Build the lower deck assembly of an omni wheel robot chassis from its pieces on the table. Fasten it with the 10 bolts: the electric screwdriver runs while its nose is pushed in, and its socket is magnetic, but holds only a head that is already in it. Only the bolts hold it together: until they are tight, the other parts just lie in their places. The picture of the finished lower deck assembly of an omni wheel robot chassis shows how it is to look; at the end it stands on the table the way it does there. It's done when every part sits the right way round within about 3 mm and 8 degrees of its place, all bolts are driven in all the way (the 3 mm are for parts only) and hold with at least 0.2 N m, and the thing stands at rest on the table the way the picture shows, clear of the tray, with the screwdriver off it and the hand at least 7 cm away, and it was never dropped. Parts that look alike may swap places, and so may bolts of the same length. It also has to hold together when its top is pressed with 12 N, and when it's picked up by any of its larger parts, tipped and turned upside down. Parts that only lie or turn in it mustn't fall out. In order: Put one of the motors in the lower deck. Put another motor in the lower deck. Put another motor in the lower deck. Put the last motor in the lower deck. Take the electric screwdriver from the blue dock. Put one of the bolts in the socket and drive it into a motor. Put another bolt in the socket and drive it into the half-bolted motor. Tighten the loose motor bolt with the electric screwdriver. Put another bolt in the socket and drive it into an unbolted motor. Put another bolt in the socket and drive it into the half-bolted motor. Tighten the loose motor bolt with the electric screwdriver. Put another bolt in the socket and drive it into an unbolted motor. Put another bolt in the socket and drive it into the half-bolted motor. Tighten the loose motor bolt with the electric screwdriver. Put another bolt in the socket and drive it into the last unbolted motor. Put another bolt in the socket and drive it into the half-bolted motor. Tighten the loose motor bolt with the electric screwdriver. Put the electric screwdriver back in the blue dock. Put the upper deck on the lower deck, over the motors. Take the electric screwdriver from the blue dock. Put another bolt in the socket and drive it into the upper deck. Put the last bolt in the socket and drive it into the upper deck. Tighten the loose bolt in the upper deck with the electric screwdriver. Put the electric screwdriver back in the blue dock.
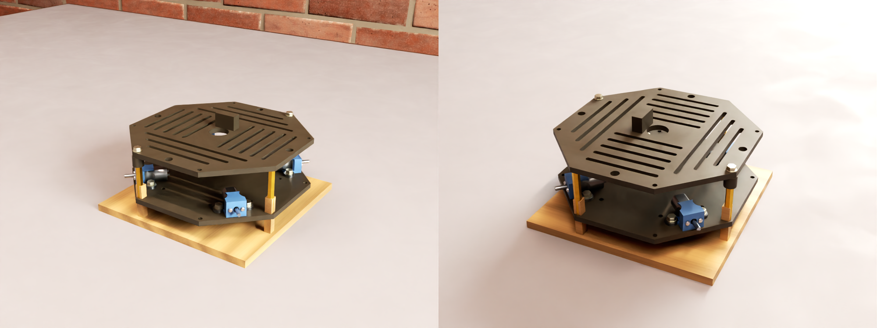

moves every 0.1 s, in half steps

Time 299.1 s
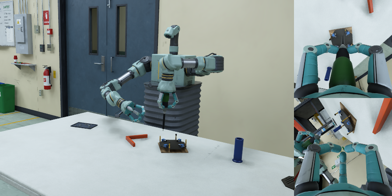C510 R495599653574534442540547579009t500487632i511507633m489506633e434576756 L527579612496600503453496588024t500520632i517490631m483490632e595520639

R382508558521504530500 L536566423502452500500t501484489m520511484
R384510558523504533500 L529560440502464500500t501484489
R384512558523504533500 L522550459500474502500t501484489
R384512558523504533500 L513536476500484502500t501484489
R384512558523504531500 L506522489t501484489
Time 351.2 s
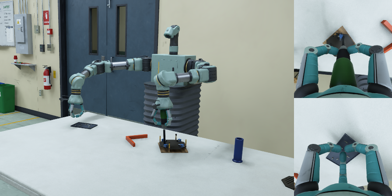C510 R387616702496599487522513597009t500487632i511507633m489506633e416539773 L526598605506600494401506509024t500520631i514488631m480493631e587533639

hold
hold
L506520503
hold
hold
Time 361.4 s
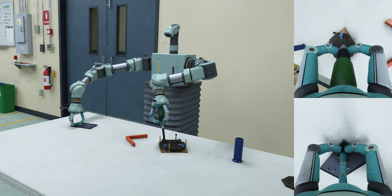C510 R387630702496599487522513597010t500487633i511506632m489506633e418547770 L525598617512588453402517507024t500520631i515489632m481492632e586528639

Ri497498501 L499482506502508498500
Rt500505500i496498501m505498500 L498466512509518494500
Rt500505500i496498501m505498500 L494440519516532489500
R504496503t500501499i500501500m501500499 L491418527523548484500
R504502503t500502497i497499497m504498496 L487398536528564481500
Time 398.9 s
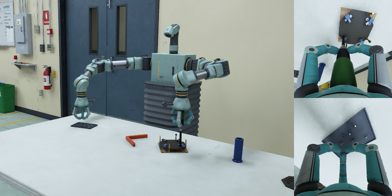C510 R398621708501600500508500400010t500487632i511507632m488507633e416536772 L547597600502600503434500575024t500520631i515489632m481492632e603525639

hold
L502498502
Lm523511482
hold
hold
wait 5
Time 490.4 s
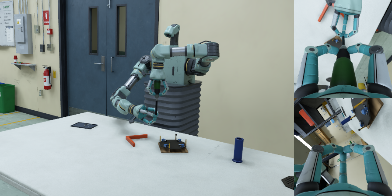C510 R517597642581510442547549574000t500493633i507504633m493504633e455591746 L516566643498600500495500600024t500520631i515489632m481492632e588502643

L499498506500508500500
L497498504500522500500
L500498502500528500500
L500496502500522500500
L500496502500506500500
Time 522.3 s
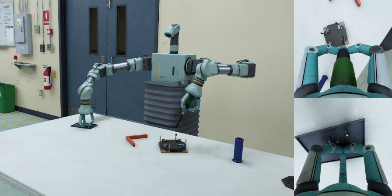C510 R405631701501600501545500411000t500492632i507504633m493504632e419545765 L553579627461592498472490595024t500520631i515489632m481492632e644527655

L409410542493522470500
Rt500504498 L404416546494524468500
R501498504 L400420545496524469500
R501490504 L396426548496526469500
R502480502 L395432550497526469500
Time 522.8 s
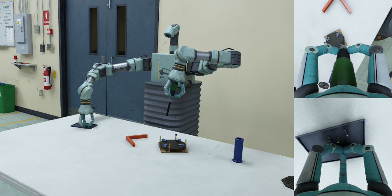C510 R405631701501600501545500411000t500493633i506504633m493505633e419545765 L534564636481598500487498599024t500520631i515489632m481492632e619512644

R500466502 L402444549499526471500
R502452500498500500500 L414454545499524473500
R513442498496494497500 L435468535500518480500
R526436491493484495500 L455480526499512486500
R550442481486468487500 L475488516
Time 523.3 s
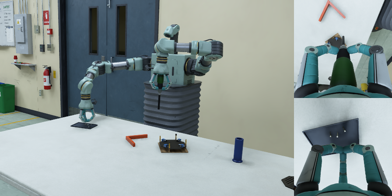C510 R407622700502600498549497413000t500493633i506504633m493504633e417540767 L520557643497600500500500600024t500520631i515489632m481492632e594501643

R571450468481454482500
R591462458473442479500 L497496504500502500500
R603466450468432476500
R610470445462428477500
R612472443458426476500
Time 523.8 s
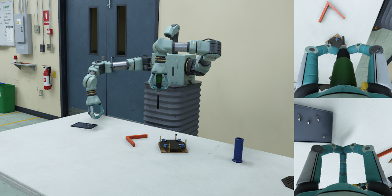C510 R423615692519597485575476439000t500493633i506504633m493504633e417540769 L519557644497600501501500600024t500520631i515489632m481492632e591500644

R614474442453426479500
R616478442450428483500
R616478442446430484500
R616480444443434488500
R618478444441436489500
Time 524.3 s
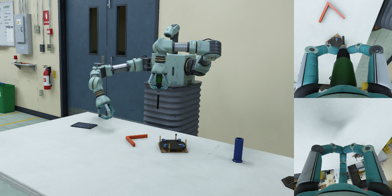C510 R449610678543584467589454498000t500493633i506504633m493504633e419547767 L519557644497600501501499600024t500520631i515489632m481492632e591500644

R618476444436438492500
R618474444434442494500
R616474442430444495500
R614476443427448497500
R614476443425450499500
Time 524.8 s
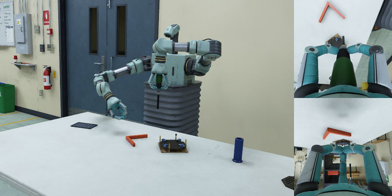C510 R472606666562564454577463552000t500493633i506504633m493504633e423559763 L519557644497600501501499600024t500520631i515489632m481492632e591500644

R616478442422456502500
R619480440420460504500
R619480440420464504500
R617480440418468505500
R617478440415472507500
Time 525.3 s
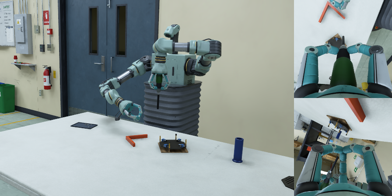C510 R496601653574538445559502581000t500493633i506504633m493504633e434574756 L519557644497600501501499600024t500520631i515489632m481492632e591500644

R617480440415476509500
R607480446421480508500
R592482454430486508500
R569484466446490504500
R549488478461494503500
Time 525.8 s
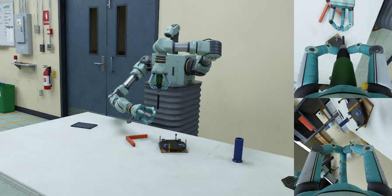C510 R515597643580514442548543576000t500493633i506504633m493504633e451589747 L519557643497600501501499600024t500520631i515489632m481492632e591500644

R528492489
hold
R504496501
hold
hold
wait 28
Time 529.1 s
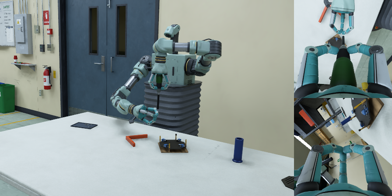C510 R517597642581510442547548574000t500493633i506504633m493504633e455591746 L519557643497600501501499600024t500520631i515489632m481492632e591500644

L498502502500506500500
L494512499500514500500
L491526496500524500500
L489536494500532500500
L491534496500528500500
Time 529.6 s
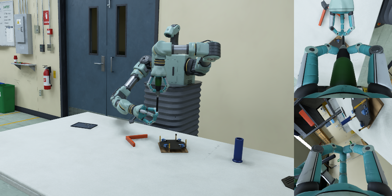C510 R517597642581510442547548574000t500493633i506504633m493504633e455591746 L517562642497600501514499599024t500520631i515489632m481492632e590502643

L494524499500520500500
L498512502
L499506504
L499502504
R499496504 L500500502
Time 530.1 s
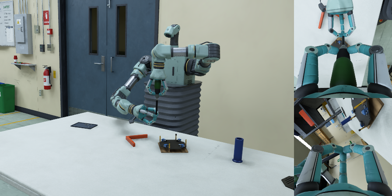C510 R517597642581510442547548574000t500493633i506504633m493504633e455591746 L517565642497600501520499598024t500520631i515489631m481492632e589504642

L500500502498494500500
L500500502500486500500
L499500504500484500500
hold
L499498504500502500500
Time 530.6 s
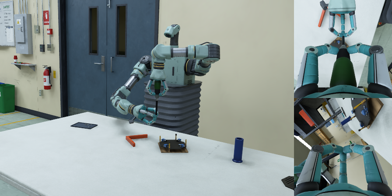C510 R517597642581510442547548574000t500493633i506504633m493505633e455591746 L517566642497600501513499599024t500520631i515489631m481492632e589504642

L497498504498520500500
L497498504498528500500
L500498502498526500500
L502498502500510500500
L502498502500494500500
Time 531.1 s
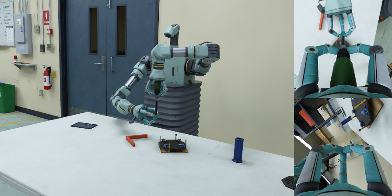C510 R517597642581510442547548574000t500493633i506504633m493505633e455591746 L517566642497600501526500597024t500520631i515489631m481492632e589504642

L501496504500486500500
L501492504
Rm505496496 L501482504
L501468504
L499456504
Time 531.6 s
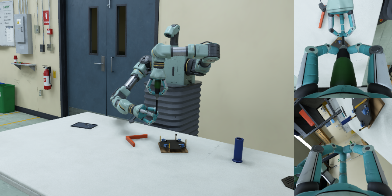C510 R517596642581510442547548574000t500493633i506504633m493504633e455591746 L517564642497600501520500598024t500520631i515489632m481492632e589503643

L499450504
Ri494497496m506497496 L499458504
Rt500504497i494497495
hold
hold
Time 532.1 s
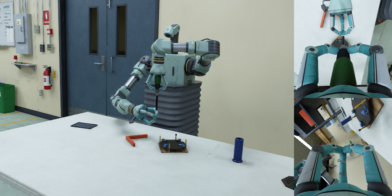C510 R517597642581510442547548574000t500494632i507503633m494504633e455591746 L517558642497600501520499598024t500520631i515489632m481492632e589500644

Rm506497496
hold
Lm523510483
hold
hold
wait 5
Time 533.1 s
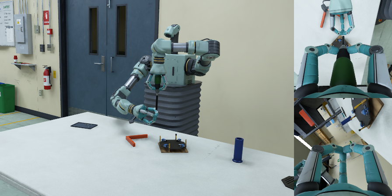C510 R517596642581510442547548574000t500494632i507503633m494504633e455591746 L517558642497600501520500598024t500520631i515489632m481492632e589500644

hold
hold
hold
hold
hold
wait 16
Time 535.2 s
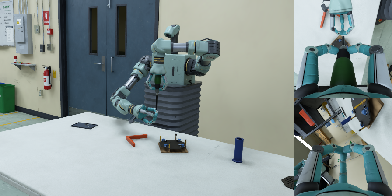C510 R517597642581510442547548574000t500494632i507503633m494504633e455591746 L517558642497600501520500598024t500520631i515489632m481492632e589500644

hold
hold
hold
hold
hold
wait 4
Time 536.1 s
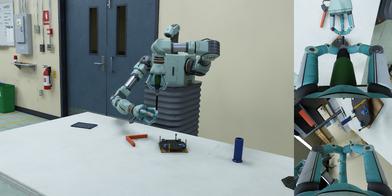C510 R517597642581510442547548574000t500494632i507503633m494504633e455591746 L517558642497600501520500598024t500520631i515489632m481492632e589500644

hold
hold
hold
hold
hold
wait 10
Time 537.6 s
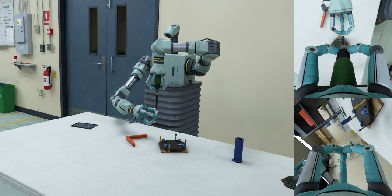C510 R517597642581510442547548574000t500494632i507503633m494504633e455591746 L517558642497600501520500598024t500520631i515489632m481492632e589500644

hold
hold
hold
hold
hold
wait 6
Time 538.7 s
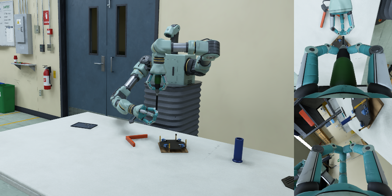C510 R517596642581510442547548574000t500494632i507503633m494504633e455591746 L517558642497600501520500598024t500520631i515489632m481492632e589500644

hold
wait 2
L502496502
Rt500501498i496499497m503498497 L506502499500498500500
Rt500497500i501501499m499501499 L513510494500492500500
Rt500494501i504503500m495503500 L529528487498484500500
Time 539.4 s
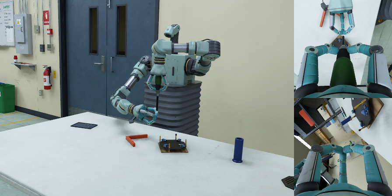C510 R517596642581510442547548574001t500492632i508504632m493504632e455591746 L518559641497600501518499598024t500520631i515489632m481492632e590500644

R499496504498500502500t500494501i504503500 L547544478498476498500
R493498507497498506500 L563562469496470497500
R481500515496498511500 L574574463496464497500
R459504525496494524500 L583584458496460497500
R434508539492492535500 L585588457496458497500
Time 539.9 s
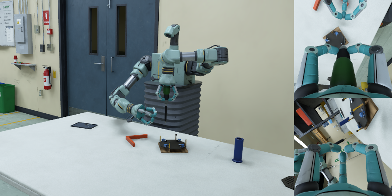C510 R513597644581515443542553573010t500487633i511506633m489507633e453590747 L531573634499600499496501600024t500520631i515489632m481492632e600508642

R411510551489488547500 L583588458496460497500
R396512560488484557500 L574586465496462497500
R385514562487480561500 L558578472496470497500
R381514564489478563500 L544566482496478497500
R377514563489474563500 L526548489
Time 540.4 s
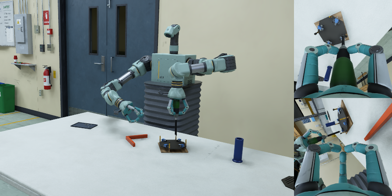C510 R493601655576541449509570571010t500487633i511506633m489507633e437578754 L544590627501600497474503597024t500520631i515489632m481492632e611518641

R375512563489472561500 L515532497498494500500
R375514563491468561500
R375516563491466559500
R377514563494464558500
R379512563496462556500
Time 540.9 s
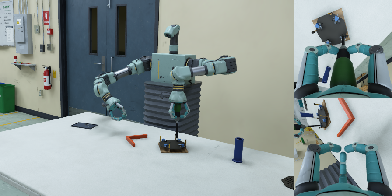C510 R468606667563567461465569563010t500487633i511506633m489507633e426563760 L545593626501600496472504596024t500520631i515489632m481492632e613521641

R381512564498460555500
R383514564498458555500
R383516564501456553500
R382516566503452551500
R385514564506450548500
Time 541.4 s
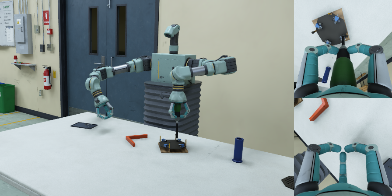C510 R446610679546585475430552549010t500487633i511506633m489507633e420550764 L545593626501600496472504596024t500520631i515489632m481492632e613521641

R385516564508450546500
R383516564510450545500
R383516564511450543500
R396516558511454539500
R416518548511462530500
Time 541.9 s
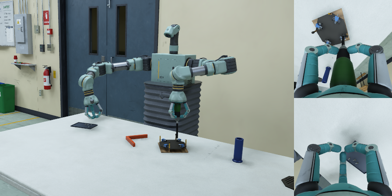C510 R421614692523597494405523520010t500487633i511506633m489507633e418542765 L545593626501600496473504596024t500520631i515489632m481492632e613521641

R443518534508472522500
R465516522
R481508513503492509500
hold
R497498504500498502500
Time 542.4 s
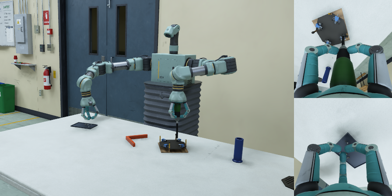C510 R414617696515599499402515511010t500487633i511506633m489507633e418540764 L545593626501600496473504596024t500520631i515489632m481492632e613521641

hold
hold
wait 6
R502498502
hold
hold
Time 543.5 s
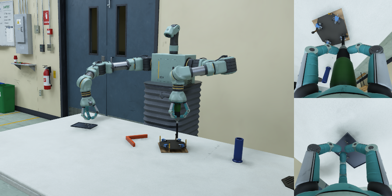C510 R414617696515599498402515511010t500487633i511506633m489507633e418540764 L545593626501600496472504596024t500520631i515489632m481492632e613521641

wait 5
Li479512481
hold
hold
hold
Lt501486490
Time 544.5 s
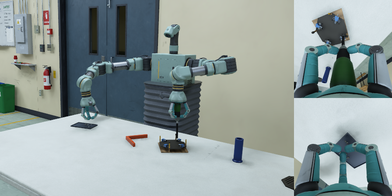C510 R414617696515599498402515511010t500487633i511506633m489507633e418540764 L545593626501600496473504596024t500520631i515489631m481492632e613521641

hold
hold
hold
hold
hold
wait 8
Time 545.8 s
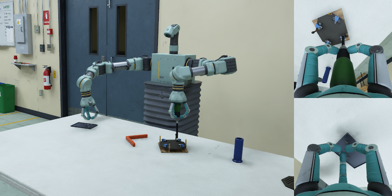C510 R414617696515599498402515511010t500487633i511506633m489507633e418540764 L545593626501600496473504596024t500520631i515489631m481492632e613521641

hold
L502498502
hold
L502500502
L501500504
hold
L501498504
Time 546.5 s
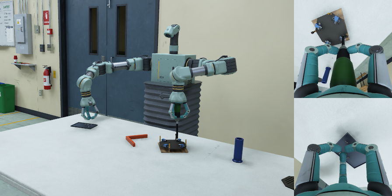C510 R414617696515599498402515511010t500487633i511506633m489507633e418540764 L545594626501600496473504596024t500520631i515489631m481492632e613521641

L502498502
L502500502
L502502502
L502504502
L502504502
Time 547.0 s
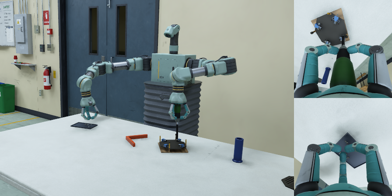C510 R414617696515599498402515511010t500487633i511506633m489507633e418540764 L545595626501600496473504596024t500520631i515489631m481492632e613522641

hold
L500500502
hold
hold
L502496500
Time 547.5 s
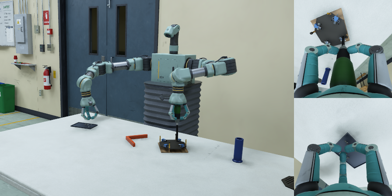C510 R414617696515599498402515511010t500487633i511506633m489507633e418540764 L545596626501600496472504596024t500520631i515489631m481492632e613522641

hold
L504496503
hold
L503496505
L501496504
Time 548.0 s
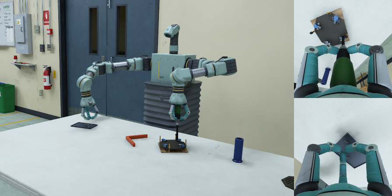C510 R414617696515599498402515511010t500487633i511506633m489507633e418540764 L545596626501600496473504596024t500520631i515489631m481492632e613522641

hold
L499496504
L500496502
hold
L502496500
